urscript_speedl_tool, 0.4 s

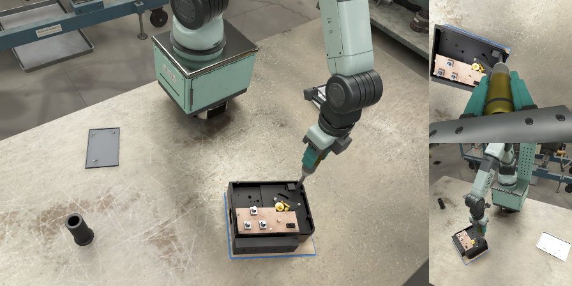R 286 608 431, 2 100 3, 82 -3 57, 34. Camera 829, 6 80 60, 100 -8 0

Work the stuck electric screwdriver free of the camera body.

speedl(in_tool([0.000, 0.000, 0.000, 0.00, 0.00, 0.00]), a=5)
rq_move(191)
